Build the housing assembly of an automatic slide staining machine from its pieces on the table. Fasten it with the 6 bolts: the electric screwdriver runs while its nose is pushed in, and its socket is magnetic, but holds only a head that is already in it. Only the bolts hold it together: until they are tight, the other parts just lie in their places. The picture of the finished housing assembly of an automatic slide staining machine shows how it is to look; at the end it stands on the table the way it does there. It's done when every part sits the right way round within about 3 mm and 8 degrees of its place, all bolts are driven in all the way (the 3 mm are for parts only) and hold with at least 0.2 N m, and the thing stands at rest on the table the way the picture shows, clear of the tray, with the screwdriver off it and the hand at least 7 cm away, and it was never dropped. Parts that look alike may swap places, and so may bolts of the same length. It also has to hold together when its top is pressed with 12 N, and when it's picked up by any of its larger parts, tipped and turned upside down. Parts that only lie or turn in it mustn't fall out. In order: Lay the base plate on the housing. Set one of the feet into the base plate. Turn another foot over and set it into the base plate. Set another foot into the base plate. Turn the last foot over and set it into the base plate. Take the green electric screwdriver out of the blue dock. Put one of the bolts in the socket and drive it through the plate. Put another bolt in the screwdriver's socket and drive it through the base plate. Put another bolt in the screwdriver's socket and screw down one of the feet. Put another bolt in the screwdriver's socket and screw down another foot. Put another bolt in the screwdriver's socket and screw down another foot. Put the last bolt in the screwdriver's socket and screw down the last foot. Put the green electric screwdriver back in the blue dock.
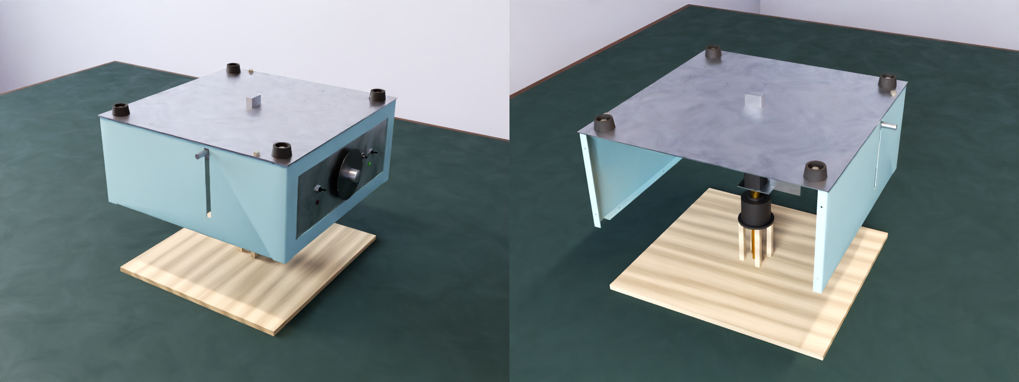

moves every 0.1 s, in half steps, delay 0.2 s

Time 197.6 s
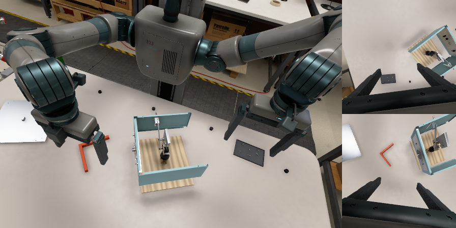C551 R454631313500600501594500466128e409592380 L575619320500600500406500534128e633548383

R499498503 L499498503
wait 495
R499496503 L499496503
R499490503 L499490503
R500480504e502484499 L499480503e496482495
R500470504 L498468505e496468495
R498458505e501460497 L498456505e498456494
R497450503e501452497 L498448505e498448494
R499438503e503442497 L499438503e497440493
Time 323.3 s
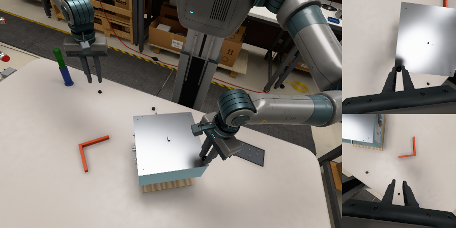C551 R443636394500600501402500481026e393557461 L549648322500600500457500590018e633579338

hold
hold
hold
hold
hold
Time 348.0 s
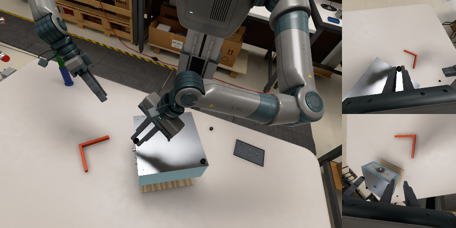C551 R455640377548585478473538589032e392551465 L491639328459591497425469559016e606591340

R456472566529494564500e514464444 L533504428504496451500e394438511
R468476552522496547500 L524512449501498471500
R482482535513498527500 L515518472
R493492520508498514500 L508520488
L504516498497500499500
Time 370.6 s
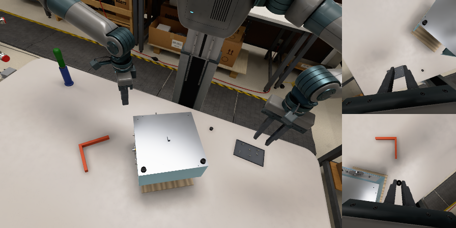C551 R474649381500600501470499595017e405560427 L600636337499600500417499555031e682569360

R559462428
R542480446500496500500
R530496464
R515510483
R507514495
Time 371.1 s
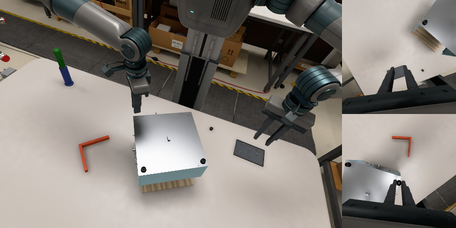C551 R487641365500600501465499594017e417555410 L600636337499600500417499555031e682568360

R500510500
hold
hold
R499500503
hold
hold
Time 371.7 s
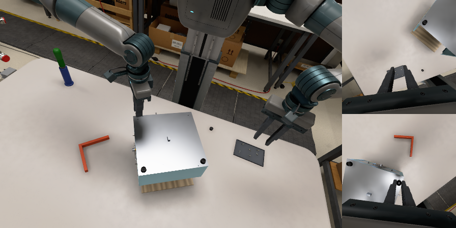C551 R488643363500600501465499594017e419556407 L600636337499600500417499555031e682568360

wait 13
R500510504
R500524504
R500536504e505518496
R500540504
R498536505
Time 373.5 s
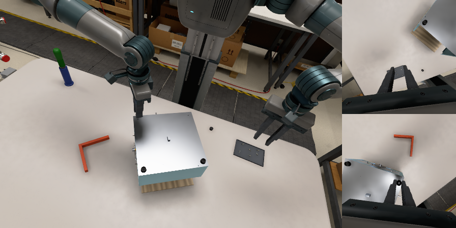C551 R488645363500600501465499594017e419557407 L600636337499600500417499555031e682568360

R498530505
R499520503
hold
hold
hold
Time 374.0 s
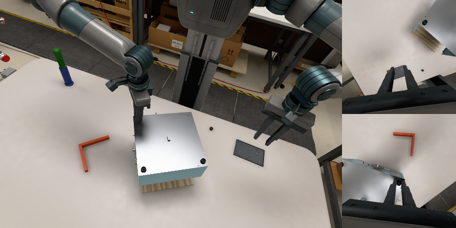C551 R488652363500600501465499594017e420561407 L600636337499600500417499555031e682569360

hold
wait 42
R499500503500500500515 L496502506
L492514518504498498500
R499496503 L486532538509494496500
R499480503 L477554564517490495500
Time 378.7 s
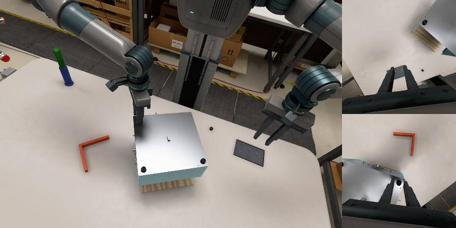C551 R488652363500600501465499594032e420561407 L600636337499600500417499555031e682569360

R495464504 L469570587527486493500
R491450510 L463578600536482492500
R476446521 L462580607541478489500
R449452538 L462580611544476486500
R420458557e437468578 L462580613547476483500
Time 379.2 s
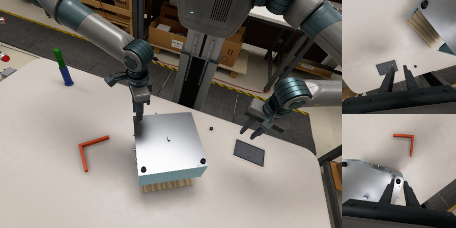C551 R488647364500600501465499594032e419559407 L594649352503598518412494547031e676576357

R397468571 L464578612548476480500
R385474578 L463578610546476481500
R384476580 L466580605544478480500
R387478582e437484634 L467584598540480481500
R388482581 L468588591535484481500e438576513
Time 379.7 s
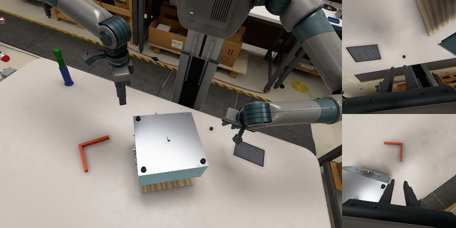C551 R469639376500600500465500594032e406553424 L586667375509586551404494528031e664592355

R395486576500502500500 L472588579528488484500
R410488561 L479576554518492491500
R435494546 L489564535
R463496526 L497538514
hold
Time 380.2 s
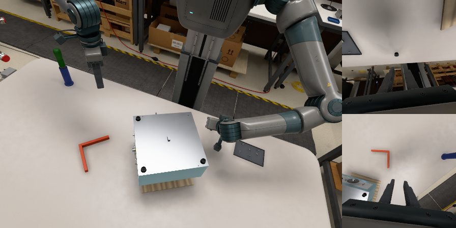C551 R447636392501600500466500594032e394550453 L580684391513571570402500518031e652608357

hold
hold
hold
hold
hold
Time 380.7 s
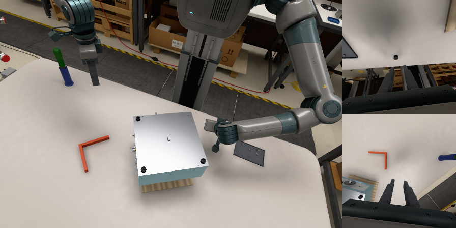C551 R444636393500600500466500594032e393550459 L580688392512571570402500517031e650611358

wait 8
L503508503
L508526508
L511544511
L513554510
L509550507
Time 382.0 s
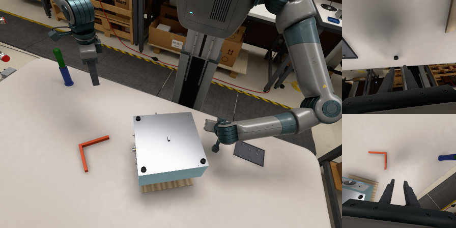C551 R444636394500600500466500594032e393550459 L580689392512571570401500517031e650611359

L506540504
L503526501
hold
hold
hold
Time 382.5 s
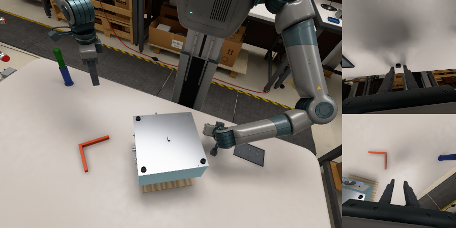C551 R444636394500600500466500594032e393550459 L582699394512571570401500517031e649615361

hold
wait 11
L501500502500500500468
hold
hold
hold
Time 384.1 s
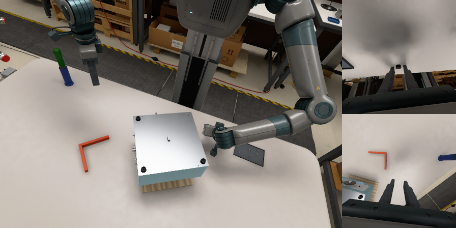C551 R444636394500600500466500594032e393550459 L582700394512571570401500517020e649616362

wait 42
R513500499500498496500 L502488499
R531506496502496488500 L502472499
R559512491502490473500 L500454500
R589516485502484458500 L499442503501500502500
R609518481502480441500 L490424502501502513500
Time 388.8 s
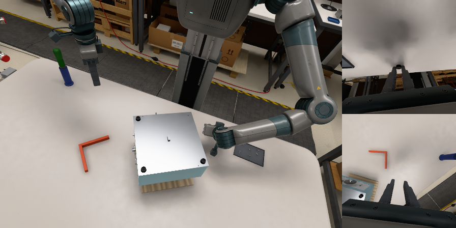C551 R445636393503600501465500594032e393550458 L582698393512571570402500517018e650615361

R616516478500478431500 L480404499501504530500
R615512480498478423500 L471388497500508548500e553450498
R611506480494478418500 L464380496500512563500
R605502482490480418500 L457380496496514573500
R601502482487482417500 L454384498492516579500
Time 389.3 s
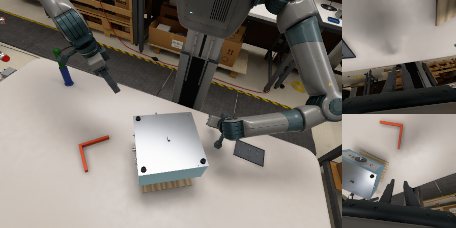C551 R466640389542591506455515588032e394558455 L579682393504572569403486520018e657608360

R599500483485484415500 L448388495486516582500
R600498480485486415500 L443392493481516584500
R603496481483490416500 L431400490476514583500
R607494482482492419500 L418408486472514583500
R609494485482496425500 L402424482466512581500
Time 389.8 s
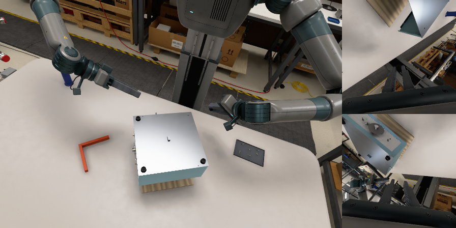C551 R488641385585552509462548579032e397577452 L568657392471571565427440533018e671599364

R611494486484498435500 L389442479463510578500
R600496491489500453500 L376462478460506571500e470544506
R583496496493500473500 L369476476460504564500
R555496501 L376488478465502551500
R529498503 L399496481472500537500
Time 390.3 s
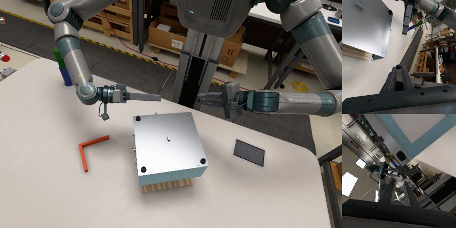C551 R510640382599504510490569571032e410603446 L548642388439559553473422556018e673602367

L432500487483498522500
L465502495
L487502499495500504500
hold
hold
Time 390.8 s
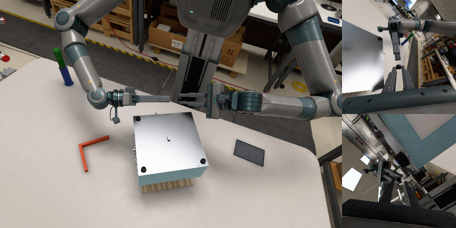C551 R517640381599499510494571570032e414608445 L529641384425550544493429570018e663611367

hold
L501498502
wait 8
R505498502
R521498504
R536498504
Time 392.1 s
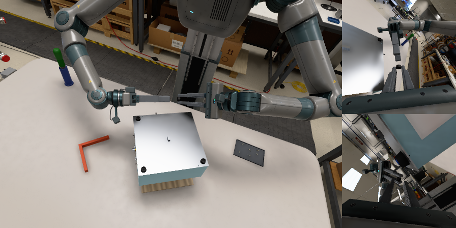C551 R517640381600499510493571570032e414607445 L528641384425550544494429570018e663612367

R545498505e511506485
R545498505
R538498504
R528498504
R515498505
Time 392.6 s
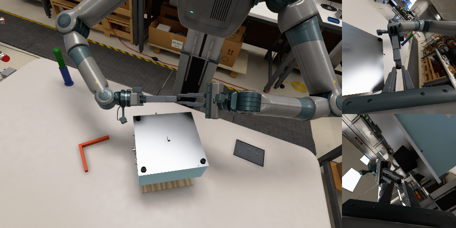C551 R525640382599499510493571570032e415609443 L528641384425550544494429570018e663612367

hold
hold
R501498502500500500468
hold
hold
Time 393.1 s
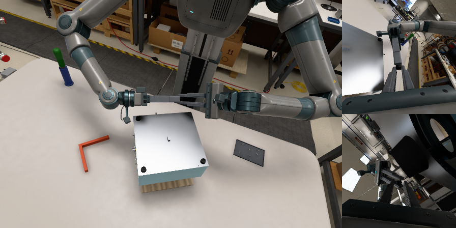C551 R527639382599499510493571570032e416609442 L528641384425550544494429570018e663612367

hold
hold
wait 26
L501500502500500500514
hold
hold
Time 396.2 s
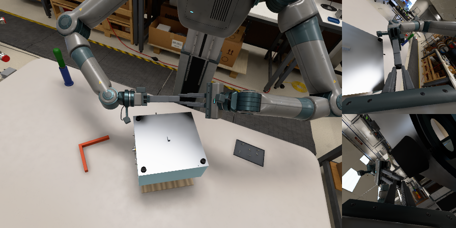C551 R527639382599499510493571570017e416609442 L528641384425550543494429570018e663612367

R502500504
L501496502
L513492501
R501498502 L529488497
R491496499 L544484492
R485494495500500504500 L555484486
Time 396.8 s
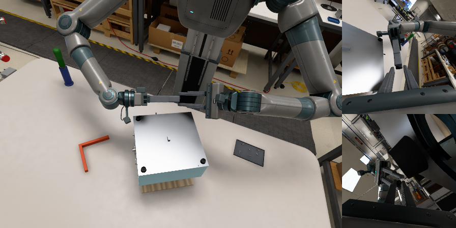C551 R527640382599499510493571570017e416609442 L529641384425550543494429570032e663611367

R495494489497500523500 L571484473492502492500
R516496487493500546500 L586488456484504483500
R529498486490500565500e471398436 L597492441474506474500
R531500487489498578500e481386421 L600494433467510468500
R528500489487498583500e497388410 L601498430464512461500
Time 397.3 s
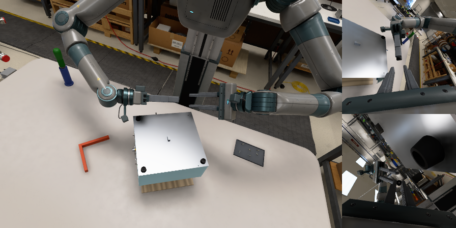C551 R527639381599510510486571569017e414604439 L541638379427554542492432573032e673603369

R524498486485498584500 L599498431463514457500
R518500486485498584500e539354369 L601498430462514455500
R516498487487498588500 L605496429461516453500
R514498488488498592500 L609494424460518450500
R513496484488498592500 L612492421461520447500
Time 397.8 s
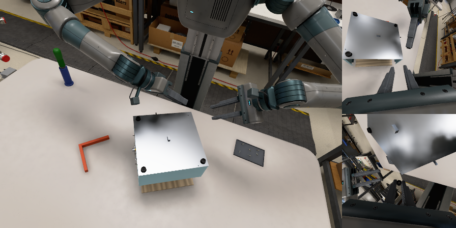C551 R533640378576564509446556563017e413578419 L562638364448580530483456588032e679588365

R512496482487498588500 L615492418461520447500
R514494481489498578500 L615490418467518451500
R515496485490498565500 L609488424471516456500
R517502489494498548500 L587488438480512467500
R517510493495498530500 L562492455486508478500
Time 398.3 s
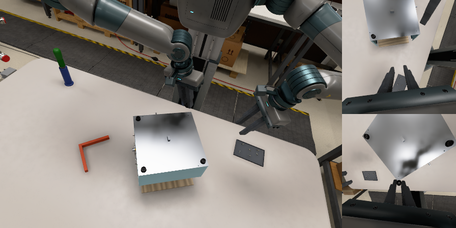C551 R536640374523597503420517558017e442548388 L586637347483598509486488598032e679578361

R509516496498498516500 L533494475
R504518498 L513496490497502493500
R501512502
hold
hold
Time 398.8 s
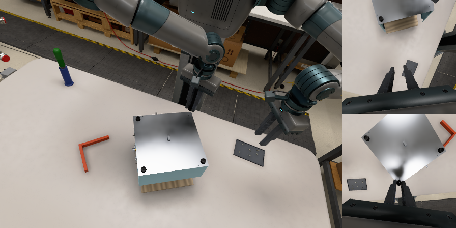C551 R539642372500600500417500556017e461543379 L599636338499600500491499600032e681575361

hold
hold
hold
hold
hold
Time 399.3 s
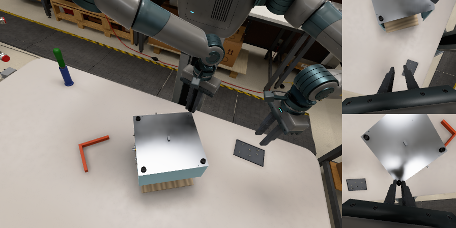C551 R540643372500600500417500556017e461544379 L599636337500600500491500600032e680575361

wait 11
R499502503
R499520507
R499538509
R498548510
R497544508e506530498
R498530505 Le499494498
hold
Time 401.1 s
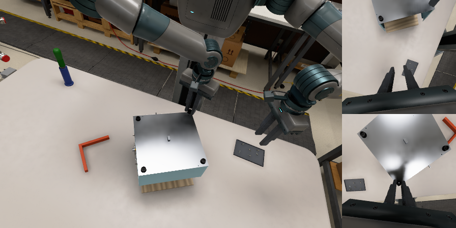C551 R539648373500600500417500556017e462548378 L599636337500600500491500600032e680575361

hold
hold
hold
hold
hold
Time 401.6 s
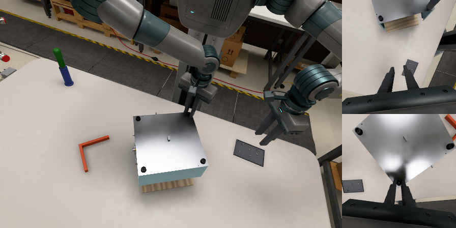C551 R539652373500600500417500556017e463549378 L599636338500600500491500600032e680574360

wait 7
R499500503
R500502504
hold
R500502504
R499502503
R499498503
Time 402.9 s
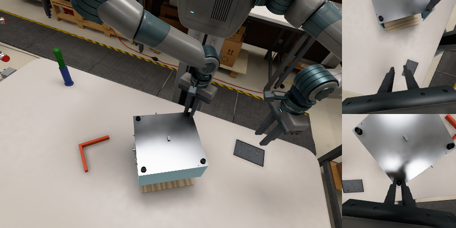C551 R539652373500600500417500556017e463549378 L599636337500600500491500600032e680574360

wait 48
R499498503500500500515
hold
hold
hold
hold
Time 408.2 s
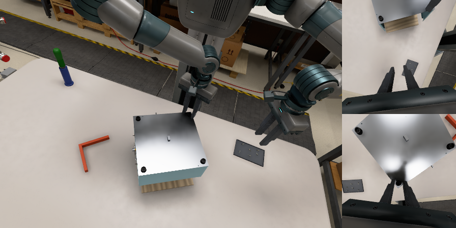C551 R539652373500600500417500556032e463549378 L599636337500600500491500600032e680574360

R499490503
R499474503
R493456505
R489446509500500500504
R465450521
R435458536500502500503
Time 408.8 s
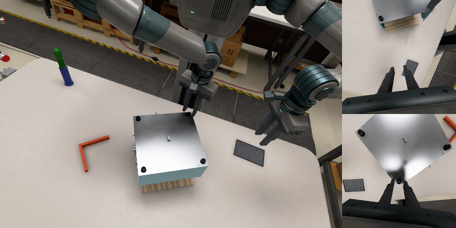C551 R539648373500600500417500556032e462547378 L599636337500600500491500600032e680574360

R408470549e410470544
R389480557
R380486560
R377492564500500500505e384484576
R378492566
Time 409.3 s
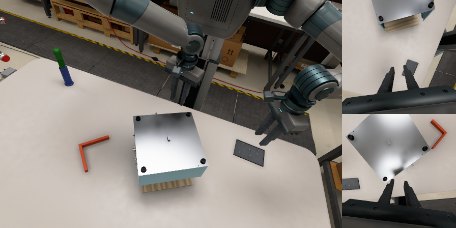C551 R523640381500600500418500557035e448540385 L599636337500600500491500600032e680574360

R380492567
R382492566e391488603
R380492565503500501505
R380492565e398488624
R378494566503500501503
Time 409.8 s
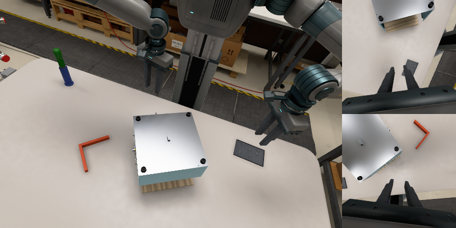C551 R498639395501600499418501557045e423538404 L599636337500600500491500600032e680574361

R378494566
R377494564501500502503e409522672
R376492562
R374492563501500502503e433544699
R377494564
